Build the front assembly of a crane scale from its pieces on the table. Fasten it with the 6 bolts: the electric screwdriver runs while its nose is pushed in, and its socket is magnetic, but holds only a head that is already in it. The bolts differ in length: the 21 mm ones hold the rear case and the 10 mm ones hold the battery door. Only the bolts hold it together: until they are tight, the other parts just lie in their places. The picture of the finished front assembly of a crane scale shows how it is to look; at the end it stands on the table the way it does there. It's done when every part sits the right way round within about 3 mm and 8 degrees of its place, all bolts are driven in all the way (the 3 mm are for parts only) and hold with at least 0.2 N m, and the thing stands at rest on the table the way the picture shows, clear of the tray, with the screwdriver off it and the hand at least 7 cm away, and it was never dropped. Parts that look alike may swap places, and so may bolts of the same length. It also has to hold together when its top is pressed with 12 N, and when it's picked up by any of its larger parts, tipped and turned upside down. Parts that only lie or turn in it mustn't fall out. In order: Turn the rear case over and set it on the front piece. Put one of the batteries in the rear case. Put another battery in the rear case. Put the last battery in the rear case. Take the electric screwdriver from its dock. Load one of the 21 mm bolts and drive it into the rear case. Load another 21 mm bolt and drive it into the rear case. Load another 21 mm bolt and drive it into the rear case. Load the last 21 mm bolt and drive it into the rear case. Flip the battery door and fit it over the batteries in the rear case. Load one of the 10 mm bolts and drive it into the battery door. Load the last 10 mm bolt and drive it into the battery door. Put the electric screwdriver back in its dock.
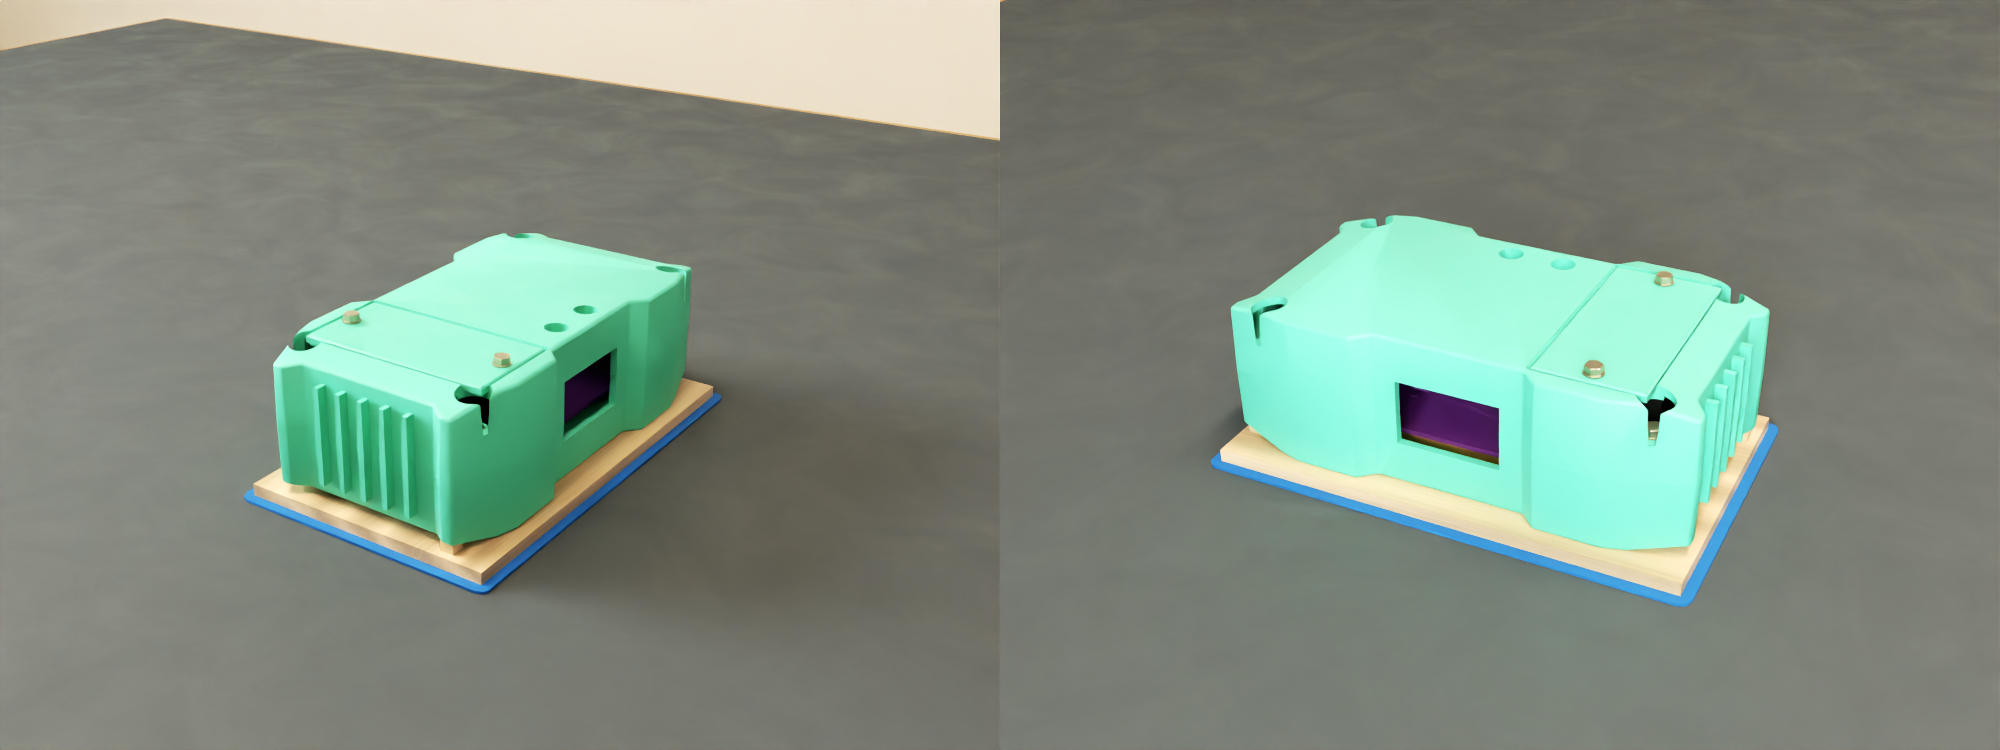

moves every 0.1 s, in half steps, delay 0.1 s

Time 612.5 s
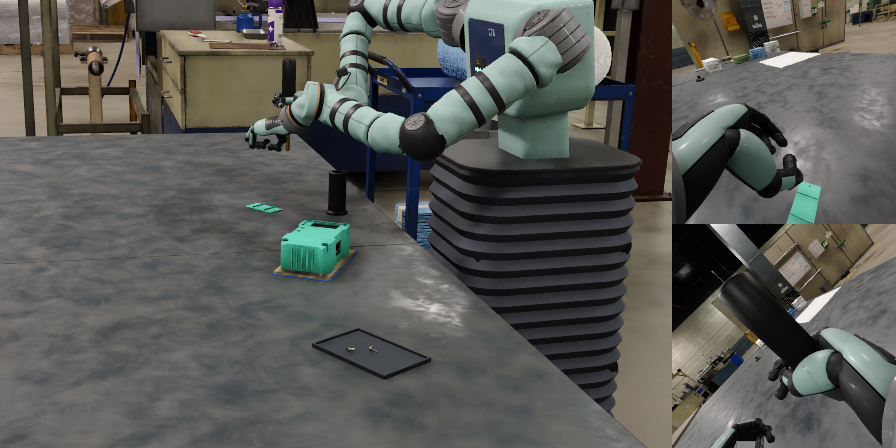C516 R467589801450497413413504549000t512549597i519538602m503526598e518542878 L462612776488581557599511506005t515474590i515448592m505464562e542587699

B503438502
B502442501
B502446501
B502451501
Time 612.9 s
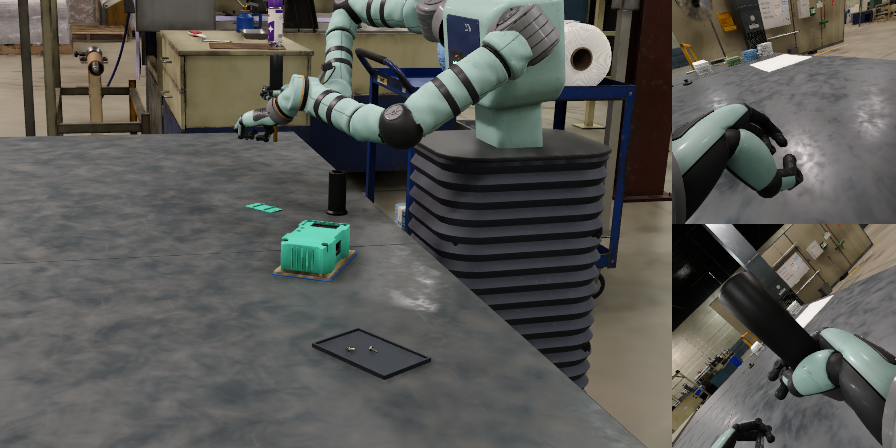C516 R458589827451497413413504549000t512549597i519538602m503526598e509542904 L453612802488581557599510507005t515473590i515448592m505464562e534587725

B502456501
B501461500
B501467500
B501473501
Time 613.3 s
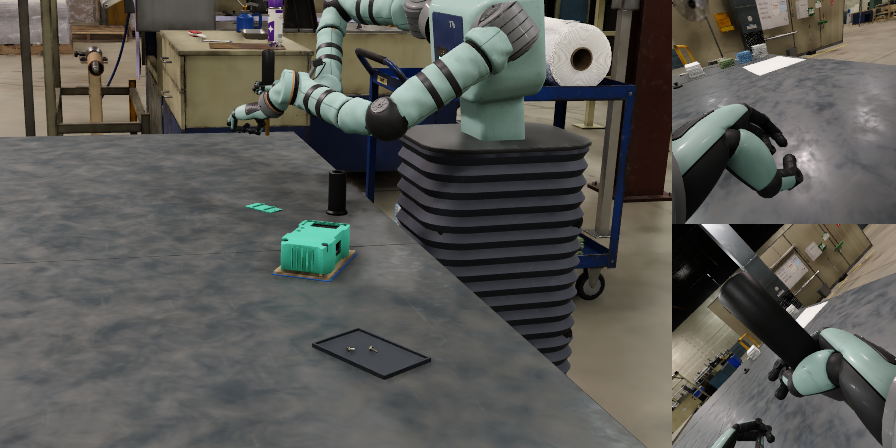C516 R452589846451497413413504549000t512549597i519538602m503526598e503542923 L447612821487581557599510507005t515474590i515448592m505464562e528587744

B501480501
B501486500
B500493500
hold
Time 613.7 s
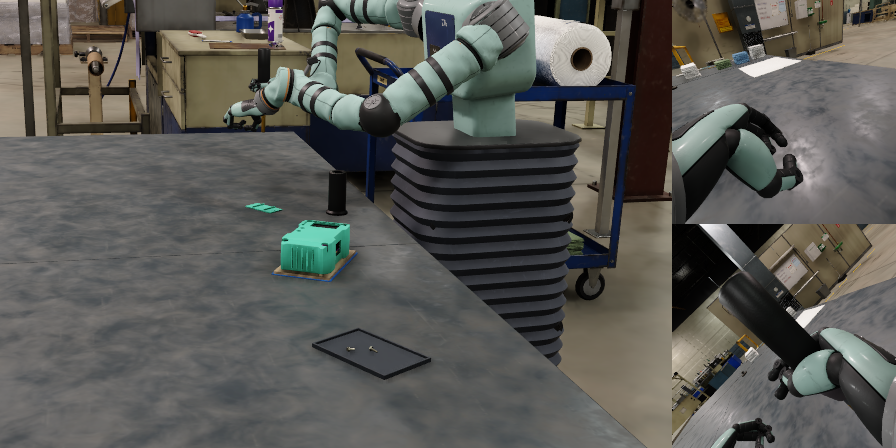C516 R449589855451497413413504549000t512549597i519538602m503526598e500542932 L445612830487581557599511507005t515473590i515448592m505464562e526588753

hold
hold
hold
hold
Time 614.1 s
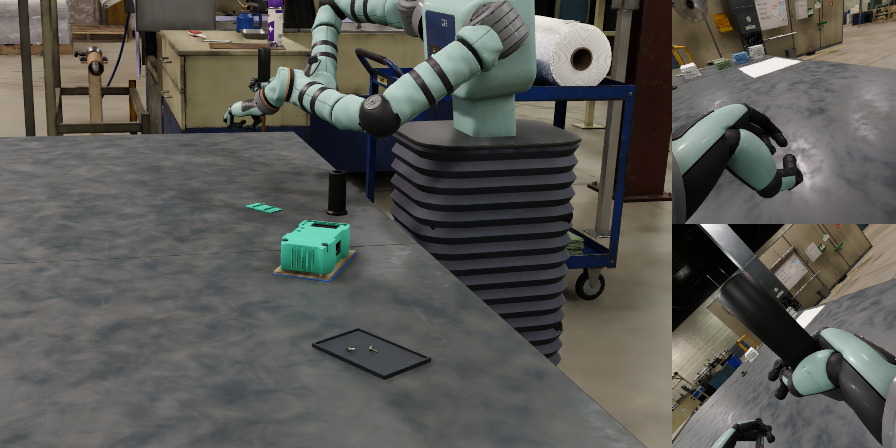C516 R450589854451497413413504549000t512549597i519538602m503526598e500542932 L445612829487581558599511507005t515474590i515448592m505464562e526587753

hold
hold
hold
hold
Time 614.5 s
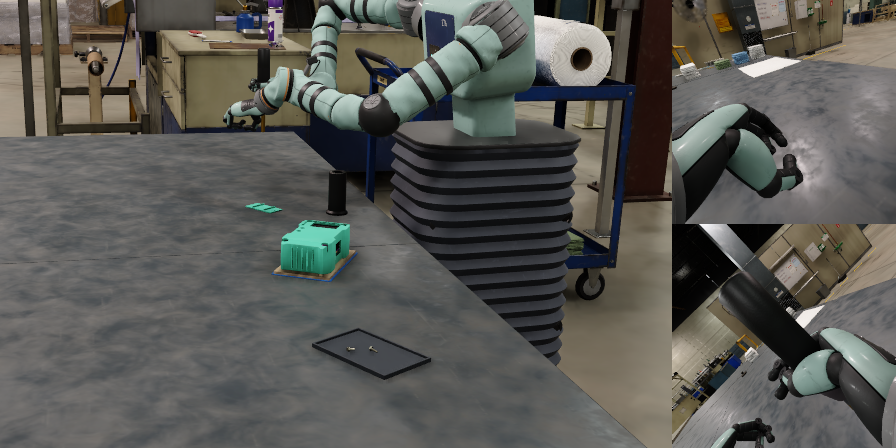C516 R449589855451497413413504549000t512549597i519538602m503526598e500542932 L445612830487581557599511507005t515474590i515448592m505464562e525587754

hold
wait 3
L503496497
L506502485498504501500
L507508470496510499500
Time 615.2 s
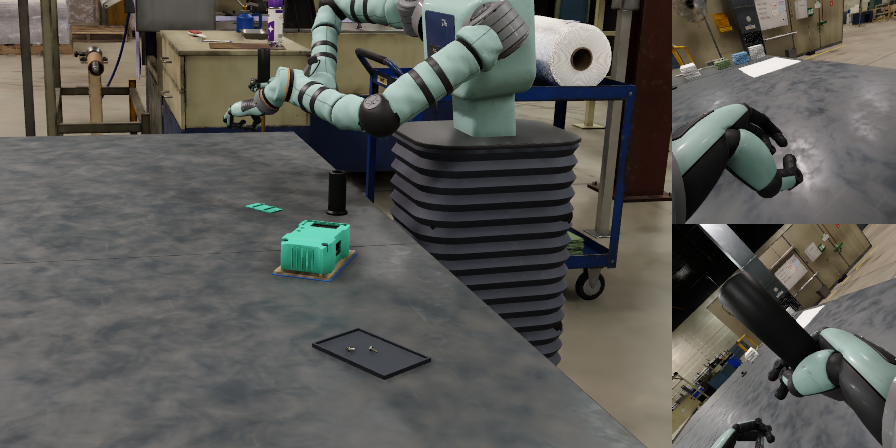C516 R450589855451497413413504549000t512549597i519538602m503526598e500542932 L445612830487581557599511507005t515473590i515448592m505464562e526587753

L509514451491516499500
L512520433487522498500
Rt500513493 L514526422485526499500
L517528417485530499500
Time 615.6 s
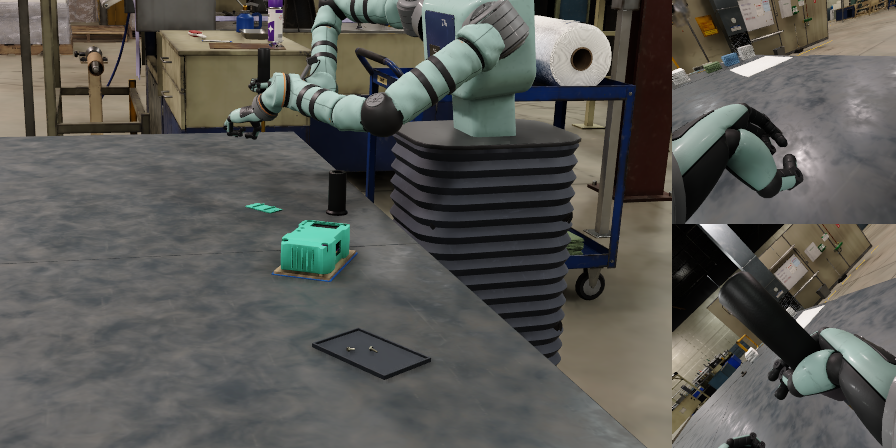C516 R450589855451497413413504549000t512549597i519538602m503526598e500542932 L446616820494585553599510495005t515473590i515448592m505464562e526585744

L516528413485530499500
Rt500513492 L515528411483530499500
L514530409484532501500
L517530410484532503500
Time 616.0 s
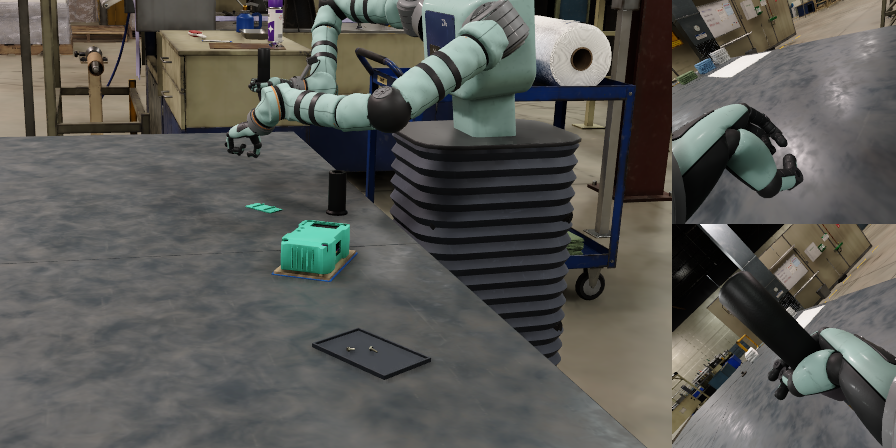C516 R450589855451497413413504549000t512549597i519538602m503526598e500542932 L450623801505591542596508472005t515473590i515448592m505464562e529580732

L519528410484530503500
L520526413484530503500
L516526421485530505500
L512524427487526506500
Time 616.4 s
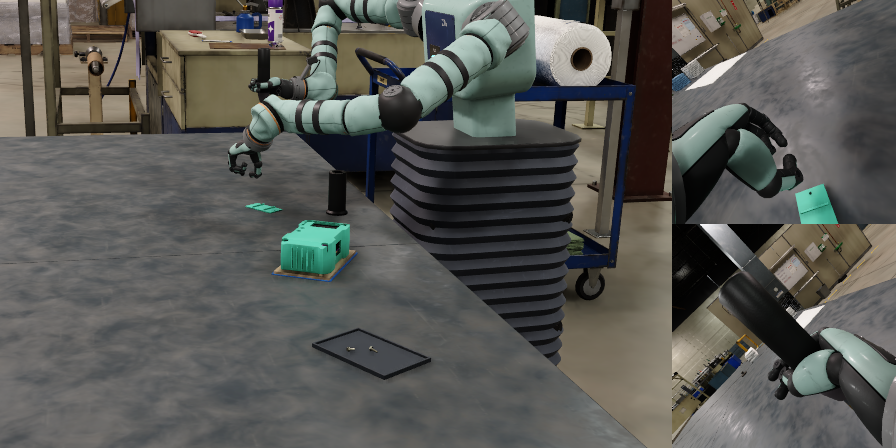C516 R450589855451497413413504549000t512549597i519538602m503526598e500542932 L453631781511595529586505450005t515473590i515448592m505464562e533579724

L509520444489520506500
L508512461492514502500
L506504479
L502498493498502501500
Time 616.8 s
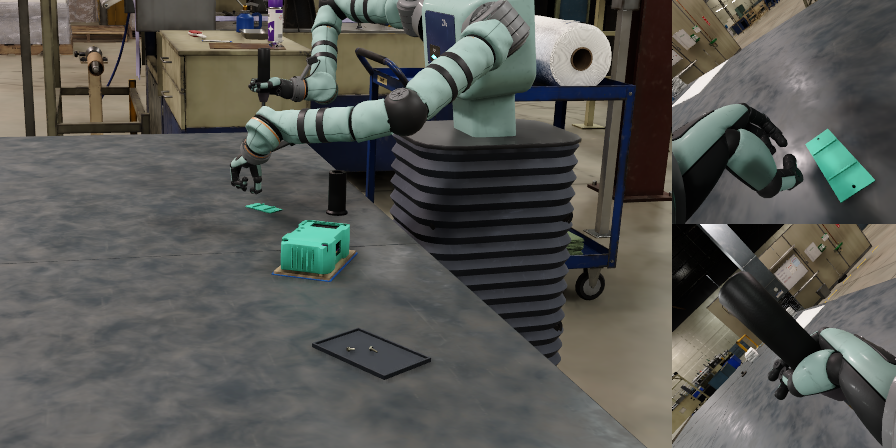C516 R450589855451497413413504549000t512549597i519538602m503526598e500542932 L455636768511597520577504436005t515473590i515448592m505464562e536580723

hold
hold
hold
hold
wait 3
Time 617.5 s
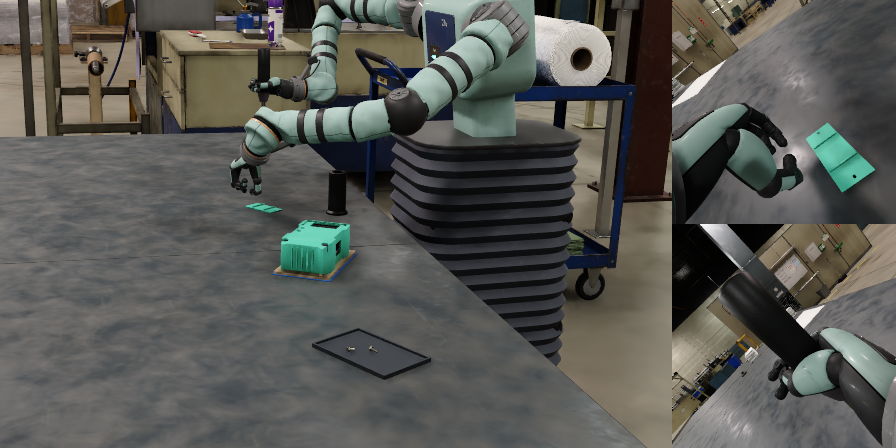C516 R450589855451497413413504549000t512549597i519538603m503527599e500542932 L455636767511598519577504436005t515473590i515448592m505464562e535580723

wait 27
Rt499513493
hold
Rm500498499
hold
Rt500513492
hold
hold
hold
Rm499497498
hold
hold
hold
hold
hold
hold
hold
L505498503
L510504511
Rm499497497 L516514524
L523522539
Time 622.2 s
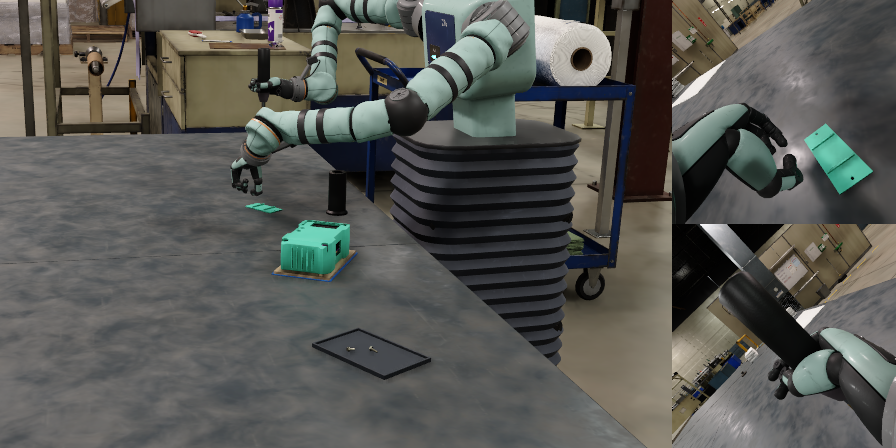C516 R450589855451497413413504549000t512549597i519538602m503527599e500542932 L456636768511598519577504436005t515473590i515448592m505464562e536581723

L524526543
Rm500498499 L516526530
L508524512
L505516503500498500500
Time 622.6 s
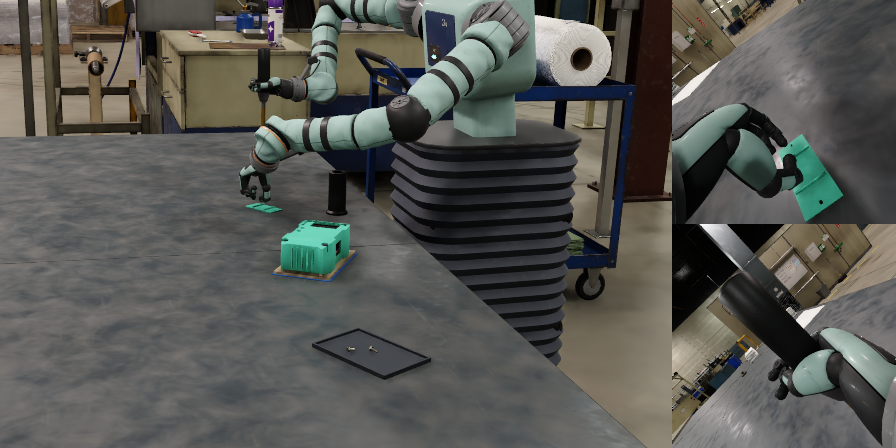C516 R450589855451497413413504549000t512549597i519538602m503526598e500542932 L459642776511598519577504436005t515473590i515448592m505464562e537584725

L503508501
Rt500512493 L502502499
hold
Lt500500501
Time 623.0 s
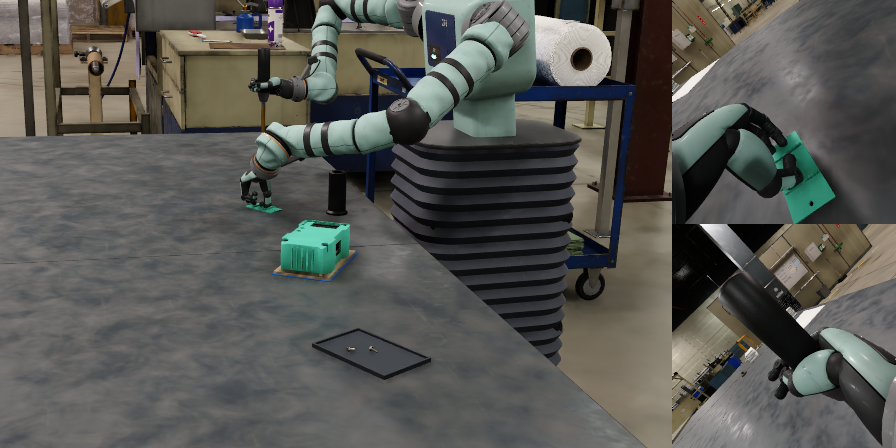C516 R450589855451497413413504549000t512549597i519538602m503527599e500542932 L459645776511598519577504436005t515473590i515448592m505464562e537586726

hold
hold
hold
hold
Lt500501501
hold
Lt499501501
Rm499497498
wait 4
Lt500498501i500503500
Lt500499500i500502499
Lt500496499i500504498m500500498
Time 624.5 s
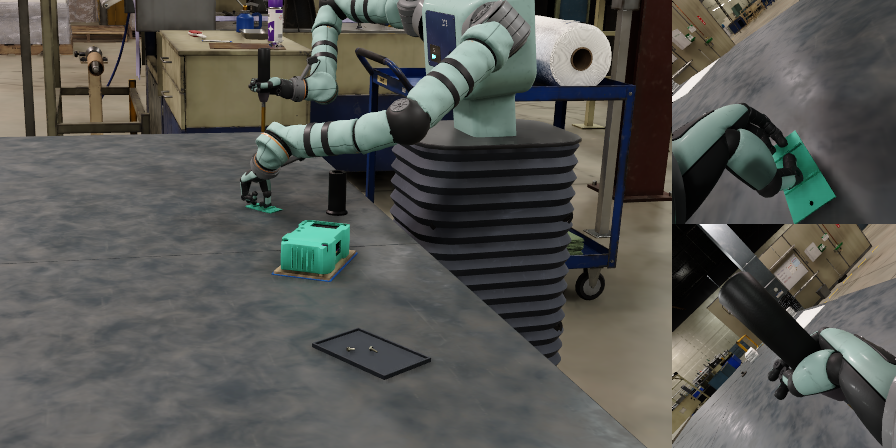C516 R450589855451497413413504549000t512549597i519538602m503526599e500542932 L459645776511598519577503436004t515472590i515449592m505464562e537586726

Lt500496498i500504498m500500497
Lt500498499i500502499
Lt500498499i500502499m500500497
Lt500498500i500502499m500500497
Li500502500
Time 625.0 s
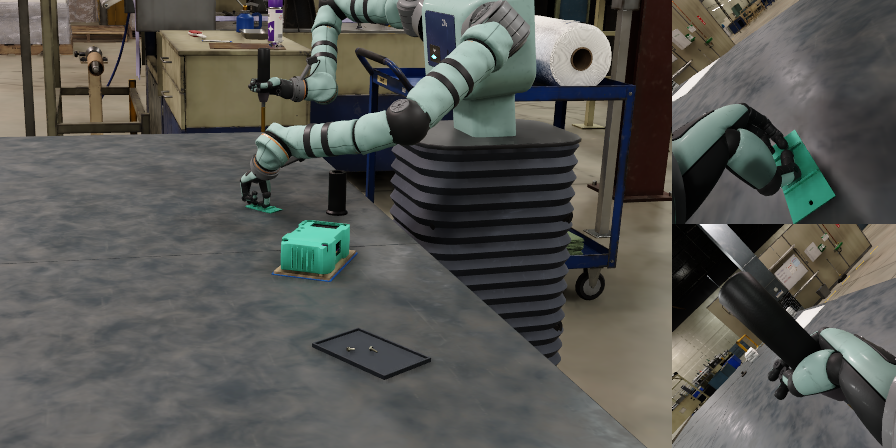C516 R449589855451497413413504549000t512549597i519538602m503526599e500542932 L459646776511598519577503436000t515469588i516452590m505464559e537586726

Lt500498500i500502500m500500497
Lt500498500i500502500
Lt500499500i500501500m500500498
Lt500498500i500502500m500499498
hold
Li500502500
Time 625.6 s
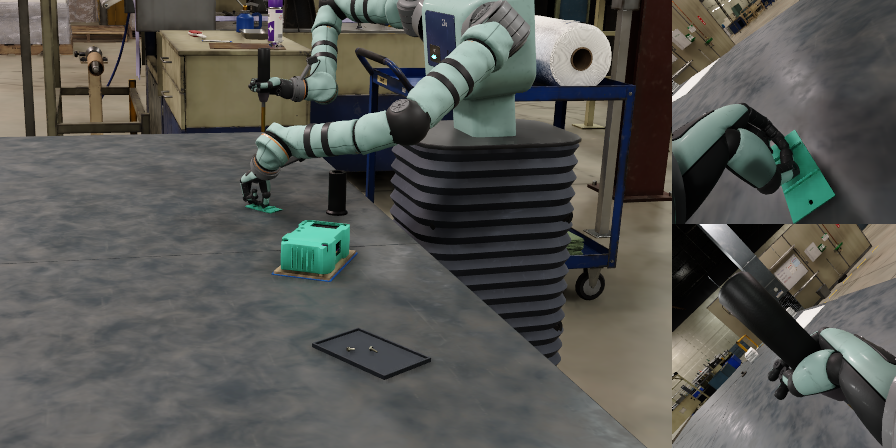C516 R450589855451497413413504549000t512549597i519538602m503526599e500542932 L459645776511598519577504436000t515466589i516455590m505463554e537586726

Lt500497499m500499499
Rm499497497 Li500503499
hold
Rm499497498
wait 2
L504498499
L508494491500498500500
L511492482500494500500
L519492468501490502500
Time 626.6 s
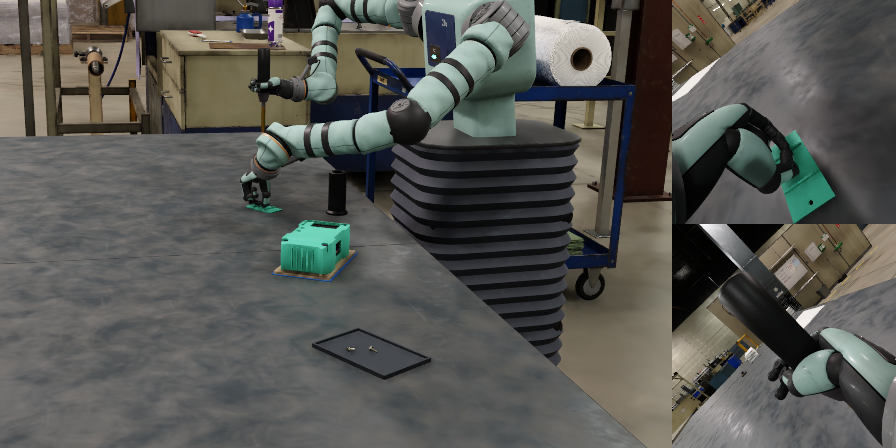C516 R449589855451497413413504549000t512549597i519538602m503526598e500542932 L460645775511598519578503437000t515466589i516456591m505462553e538586725

L525494454500486500500
L527496449500484500500i501503498
L527496449500484500500
L526496450500484500500
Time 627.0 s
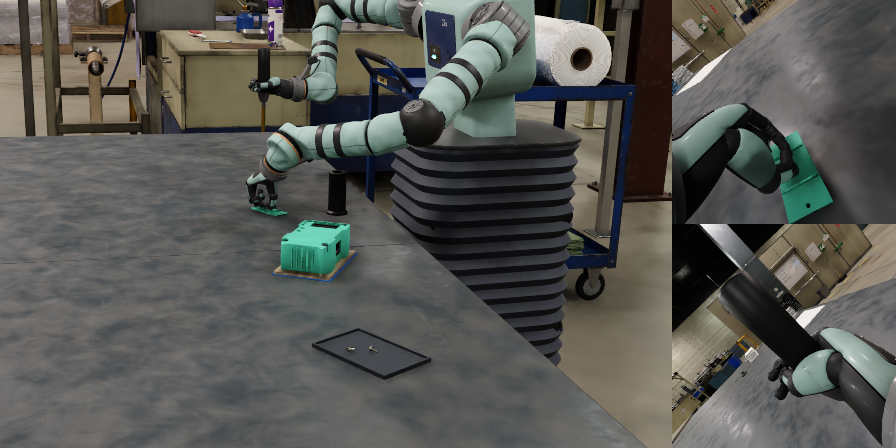C516 R450589855451497413413504549000t512549597i519538602m503526598e500542932 L464645767509598520583504445000t515466589i516456591m505462553e545585718

L526498450500482500500
L526498451502482499500t501497499
L526498451502484499500
L528498451500484500500
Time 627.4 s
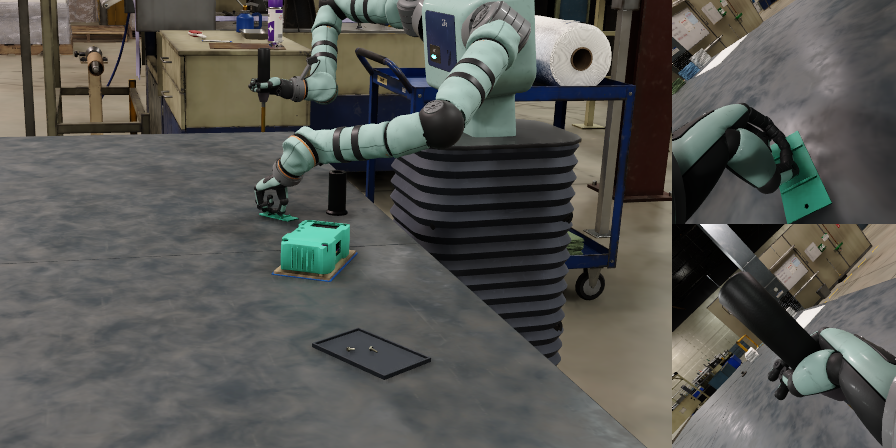C516 R450589855451497413413504549000t512549597i519538602m503526598e500542932 L469644756506598521590504457000t515466589i516456591m505462553e553584710

L531498452500482500500
L536498455500482500500e537486473
L541498457500482500500
L544496462500480500500
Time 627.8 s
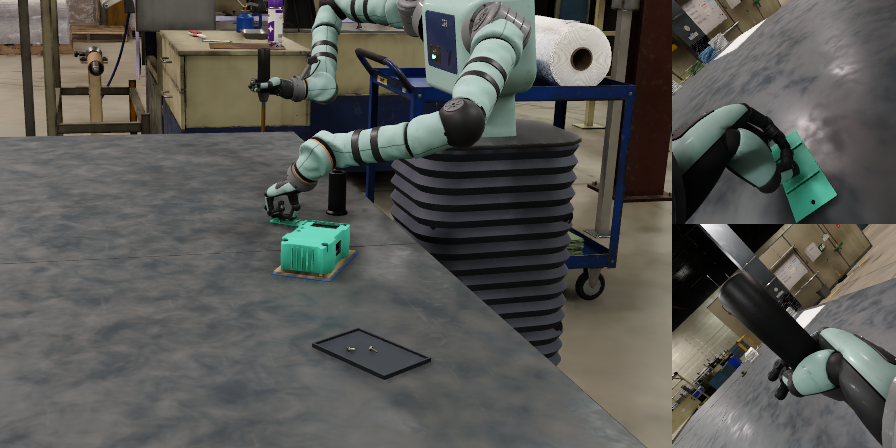C516 R450589855451497413413504549000t512549597i519538602m503526598e500542932 L476644745503598522595504469000t515466590i516456591m505462553e562581704

L547496470500480500500
L549496476500482500500
L551498481500482500500
L554500486500482500500
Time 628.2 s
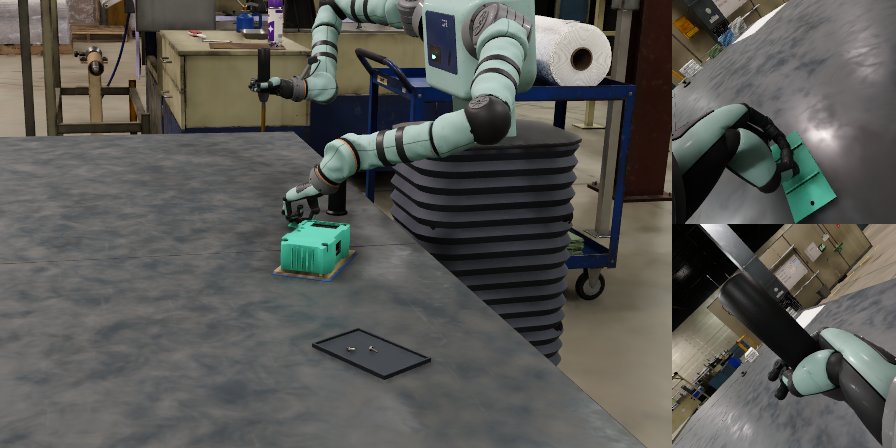C516 R450589855451497413413504549000t512549597i519538602m503526598e500542932 L486644738500598522599504484000t515466590i516456591m505462553e574579700

L556498490500482500500
L556498492500482500500
L558500496500482500500
L556500498500484500500
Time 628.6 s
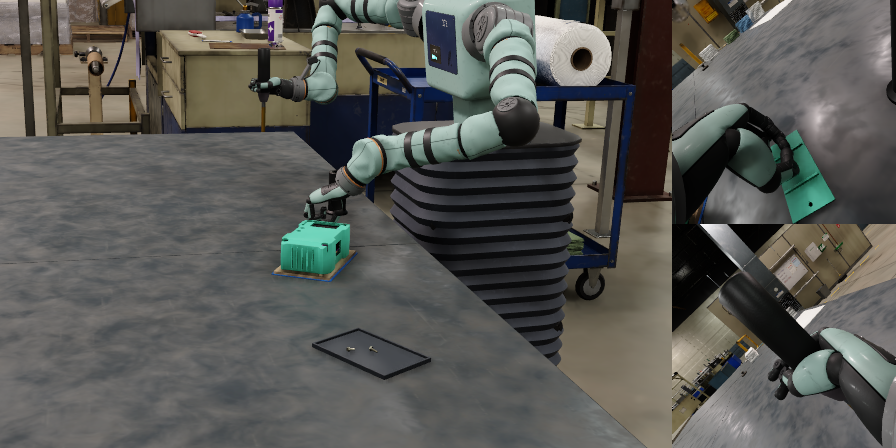C516 R450589855451497413413504549000t512549597i519538602m503526598e500542932 L497644736497598522600504498000t515466590i516456591m505462553e587580698

L556500498500484500500
L556500498500484500500
L556498498500484500500
L556496496500482500500
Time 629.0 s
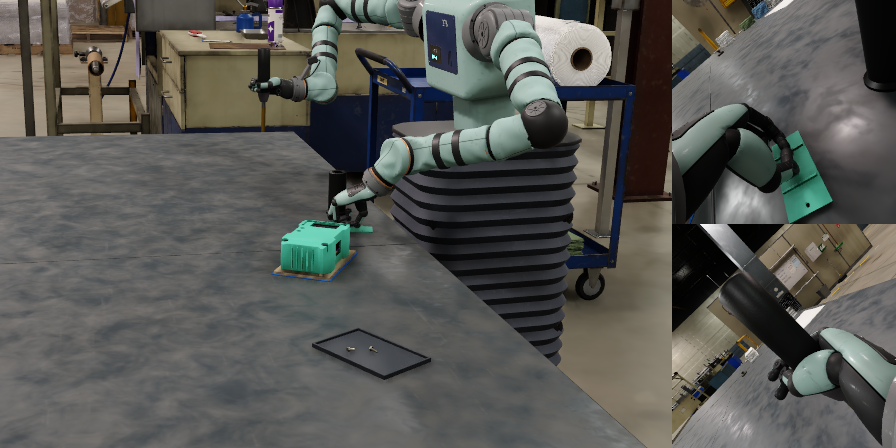C516 R450589855451497413413504549000t512549597i519538602m503526598e500542932 L510645735494598521599504510000t515466590i516456591m505462553e600581700

L556496496500482500500
L548498499500486500500i500503499
L535498499500490500500
L521498499
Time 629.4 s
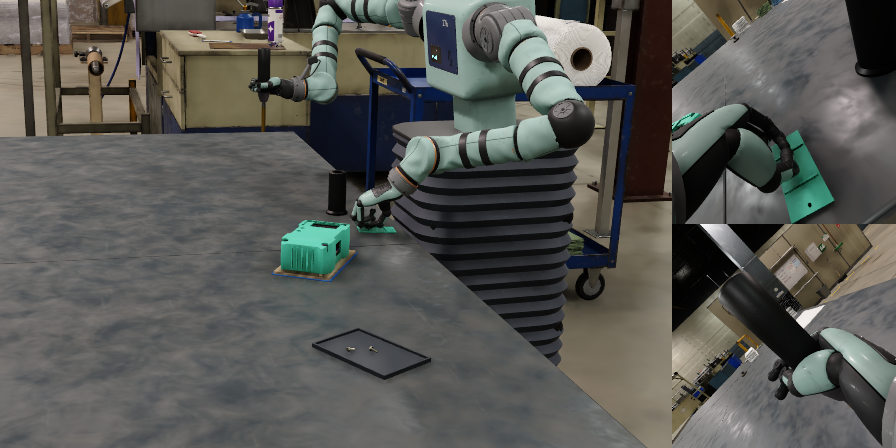C516 R450589855451497413413504549000t512549597i519538602m503526598e500542932 L521644735491597521597504523000t515466590i516456591m505462553e613581703

Lt500496498
hold
hold
L502496499
